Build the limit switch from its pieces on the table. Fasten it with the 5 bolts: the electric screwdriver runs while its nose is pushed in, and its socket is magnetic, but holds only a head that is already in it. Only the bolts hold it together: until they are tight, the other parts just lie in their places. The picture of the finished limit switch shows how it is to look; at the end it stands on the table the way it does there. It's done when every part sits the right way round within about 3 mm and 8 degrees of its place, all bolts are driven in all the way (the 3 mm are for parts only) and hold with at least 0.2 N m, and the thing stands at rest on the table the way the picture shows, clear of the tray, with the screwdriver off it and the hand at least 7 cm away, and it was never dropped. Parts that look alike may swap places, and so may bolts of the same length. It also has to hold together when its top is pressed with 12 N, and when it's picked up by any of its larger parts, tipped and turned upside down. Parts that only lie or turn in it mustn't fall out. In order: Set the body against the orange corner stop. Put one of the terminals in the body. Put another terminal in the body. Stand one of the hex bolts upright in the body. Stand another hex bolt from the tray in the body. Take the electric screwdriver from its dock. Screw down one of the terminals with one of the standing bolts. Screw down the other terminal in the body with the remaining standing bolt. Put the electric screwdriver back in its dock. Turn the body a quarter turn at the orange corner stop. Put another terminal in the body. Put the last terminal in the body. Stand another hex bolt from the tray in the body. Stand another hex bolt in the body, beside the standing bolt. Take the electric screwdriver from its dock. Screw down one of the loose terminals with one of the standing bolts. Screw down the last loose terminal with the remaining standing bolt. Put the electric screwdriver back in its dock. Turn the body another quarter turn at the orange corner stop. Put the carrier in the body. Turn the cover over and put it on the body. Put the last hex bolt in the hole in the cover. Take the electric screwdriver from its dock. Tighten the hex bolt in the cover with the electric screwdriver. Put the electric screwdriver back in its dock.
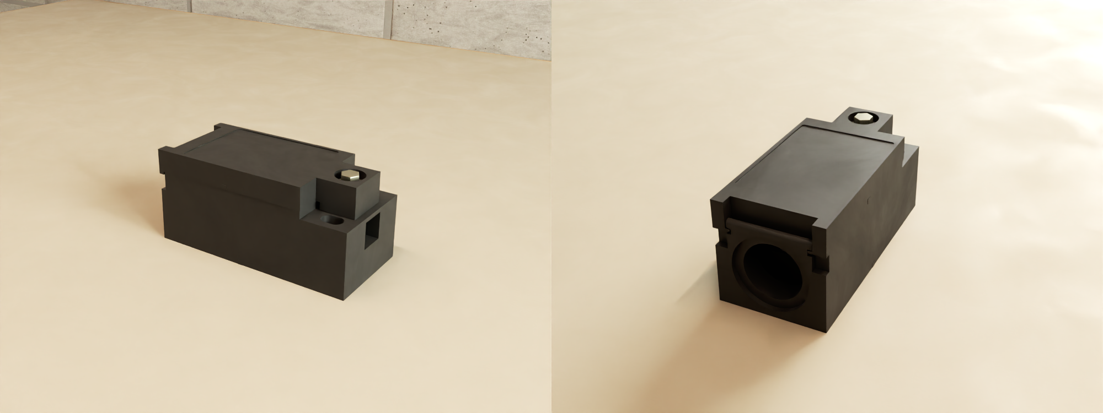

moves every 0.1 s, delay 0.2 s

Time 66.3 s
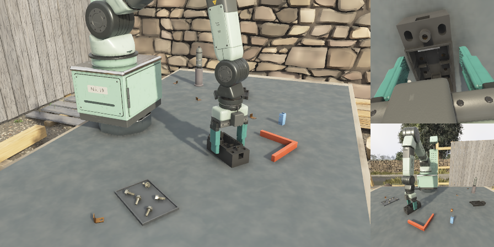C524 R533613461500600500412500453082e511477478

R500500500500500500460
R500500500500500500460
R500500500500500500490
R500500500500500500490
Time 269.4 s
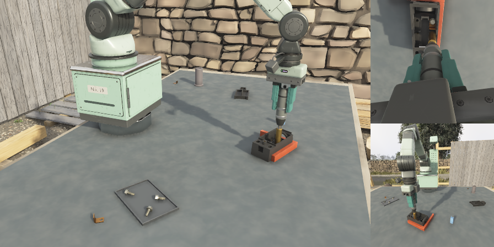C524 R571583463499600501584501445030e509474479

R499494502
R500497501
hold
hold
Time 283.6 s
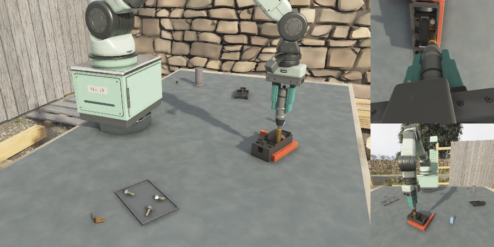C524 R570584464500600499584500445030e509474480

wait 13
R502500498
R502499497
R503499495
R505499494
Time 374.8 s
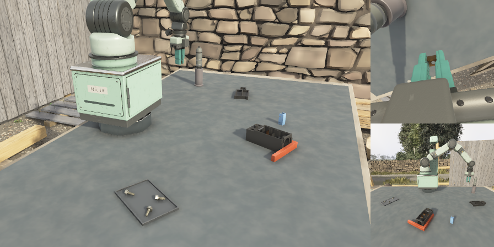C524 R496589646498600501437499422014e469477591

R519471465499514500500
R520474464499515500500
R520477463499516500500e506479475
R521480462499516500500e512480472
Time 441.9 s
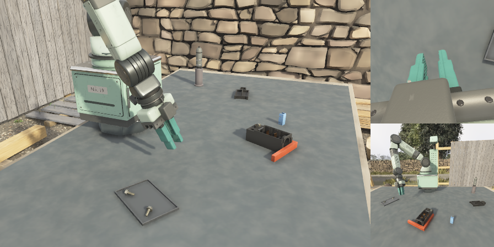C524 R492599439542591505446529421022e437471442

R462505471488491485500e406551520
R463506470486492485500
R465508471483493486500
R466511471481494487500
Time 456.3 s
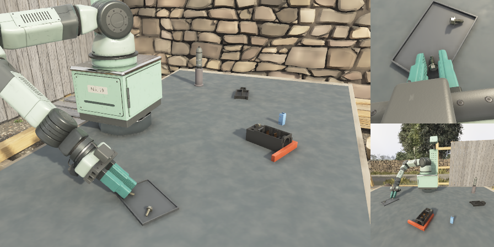C524 R467616412575563477471499404022e369530461

hold
hold
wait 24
R500495500
R501489501501500500500
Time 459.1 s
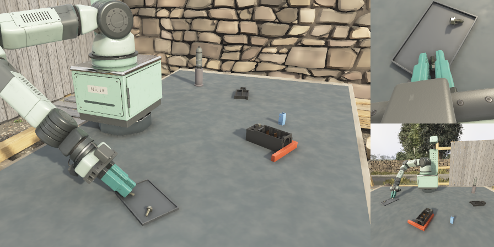C524 R467616412575563477471499404014e369530461

R505484504506501501500
R510483508512502503500
R517485513520504505500
R524487518526506507500
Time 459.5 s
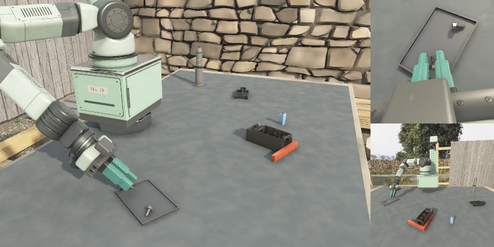C524 R469611413574565480470505405014e370524460

R528489522528507509500
R530491523527509511500
R530493524525511512500
R532493524523513513500
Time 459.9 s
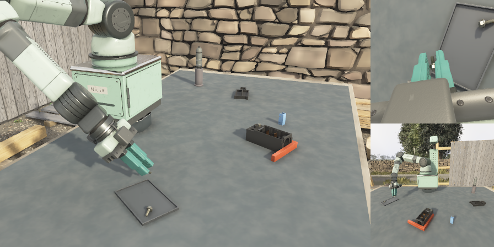C524 R479605421565576500459535416014e386504447

R532493525521514514500
R530493525519514514500
R530494525517515514500
R530494525515516515500
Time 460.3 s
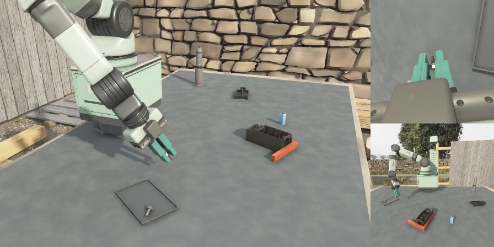C524 R493602432550585516436549441014e414488438

R531495526514516515500
R531495527512517515500
R531496527511518515500
R531497527509518515500
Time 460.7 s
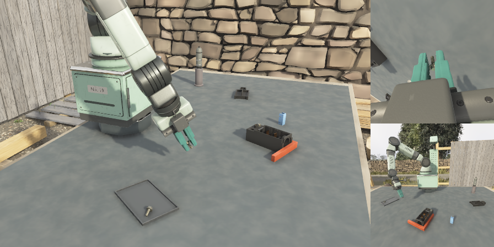C524 R506600443536590525415543470014e441478438

R532498528508519515500
R531498527507520514500
R531497528506520512500
R532497529504520511500
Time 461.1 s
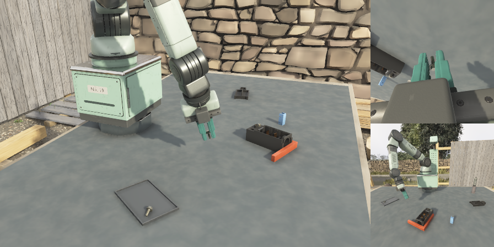C524 R520598455523593529403524501014e467472446

R532497528504520510500
R532498528504521509500
R532499528503521507500
R531501529503521505500
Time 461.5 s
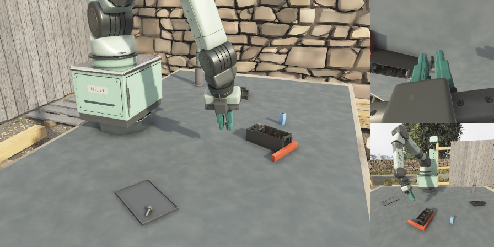C524 R534597467517594530405507532014e486469458

R531503529503521503500
R531505528503521500500
R526508523503518497500
R519511517503514496500
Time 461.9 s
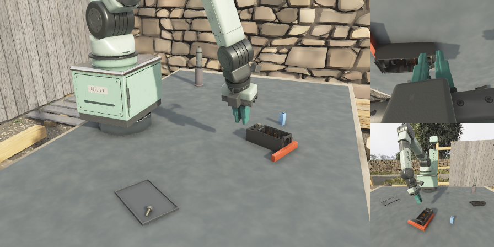C524 R548598479520594528420499560014e499470469

R511513509502508497500
R504513503
R501509501
hold
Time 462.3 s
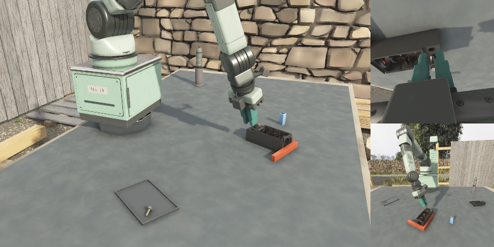C524 R555603485528592528432499573014e502475467

hold
R499500500500501500500
hold
R500500500500500500500
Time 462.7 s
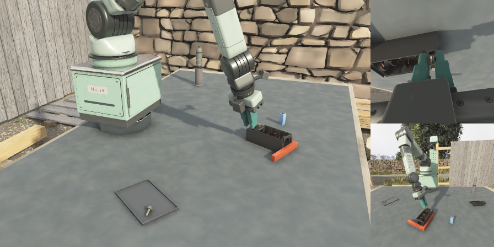C524 R555604485528592527431499573014e502477466

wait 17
R500500500502500501500
R500500500504500502500
R499500500505499502500
R499500499504499501500
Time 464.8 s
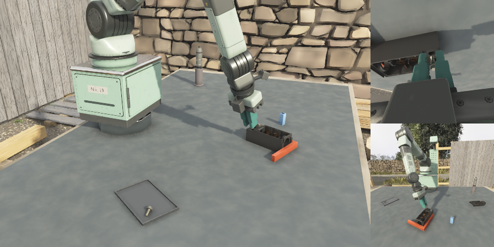C524 R555604485528592528432498573014e502477465

R500502499503500501500
R500504500
R500505501
R500505500
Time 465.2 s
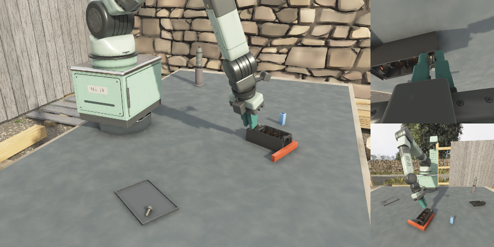C524 R555605485526590534432492573014e503479465

R501504500
R501504500
hold
hold
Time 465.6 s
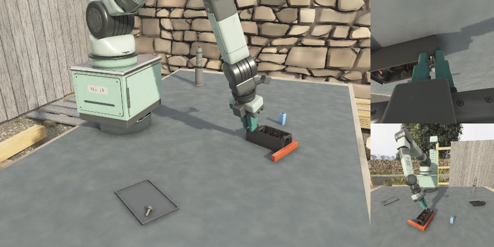C524 R555607485526590534432492573014e503481464

R500500500
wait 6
R500500500500500500514
R499500501500500500510
hold
R501500499
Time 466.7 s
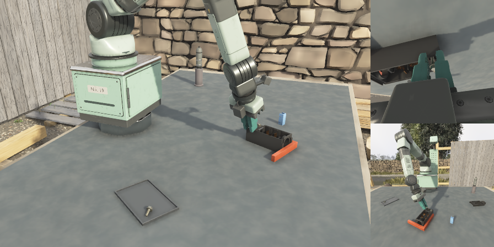C524 R555607485526590534432492573014e503481464

hold
hold
hold
hold
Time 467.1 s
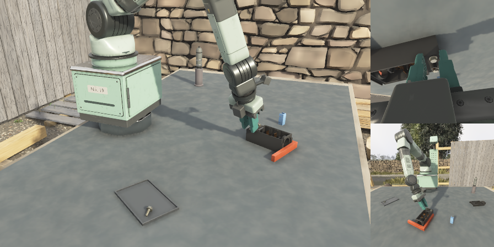C524 R555607485526590534432492573024e503481464

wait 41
R500499500
R499493499
R498487500
R496483506499498500500
R495480515498496500500
R493479528497494499500
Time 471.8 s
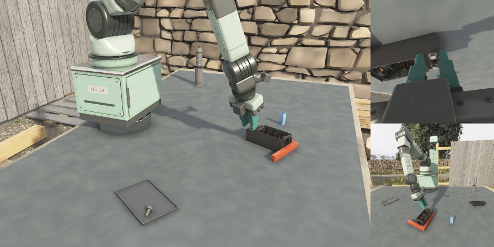C524 R554604485526590534432492573024e502478465

R491481539496493499534
R490482546495491499500
R491483548494490499500
R490484549495490499500
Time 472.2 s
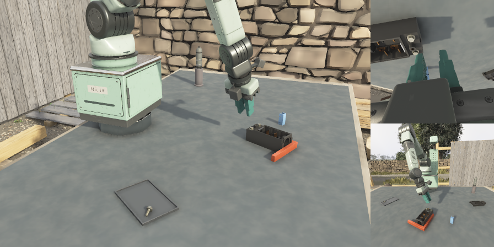C524 R551596496524592532426496567024e501469473

R490486547495491500500
R489486549495490500500
R489487548495490500500
R489487550495490500500
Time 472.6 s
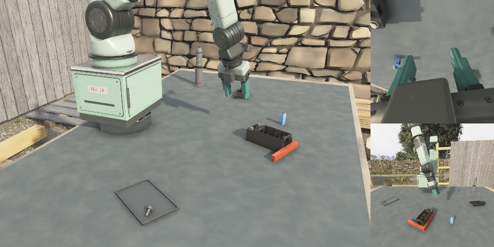C524 R548590514522593528418502557058e502460490

R490488549495490500500
R490488549495490500500
R490488549496490500500
R491488550496490500500
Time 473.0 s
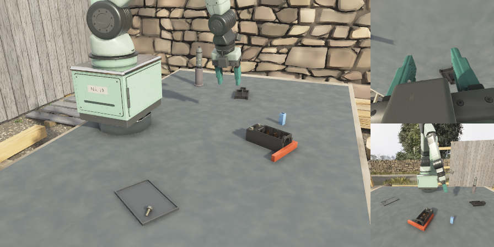C524 R543583538517596523410506542058e500453512

R490488551495490500500
R490488552495490500500
R489489551496490501500
R489490550496489501500
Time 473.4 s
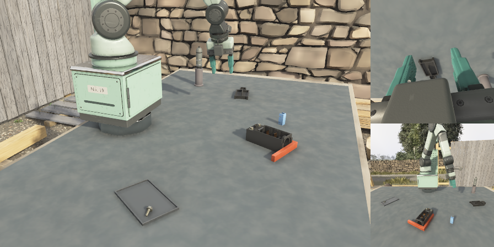C524 R539578559514597519404509528058e493450535

R489491550496489501500
R489491550496490501500
R489491551496490500500
R490491549496490500500
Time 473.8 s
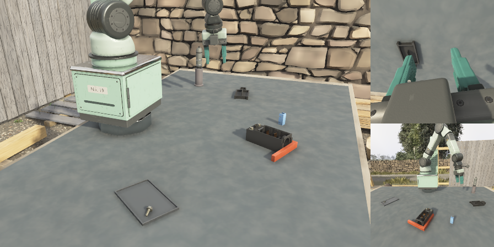C524 R534574581510598514401509512058e484451552

R490492549496489501500
R490493551496489502500
R490493550496490502500
R490494551497489501500
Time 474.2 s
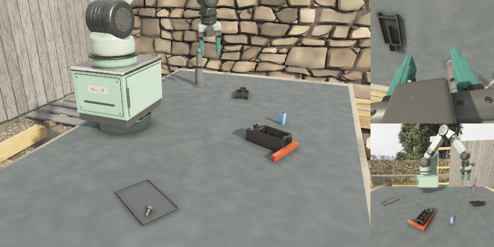C524 R530570603508599510400508496058e477454565

R489494551497489501500
R489495550497490502500
R490496549497490502500
R490499548497490502500
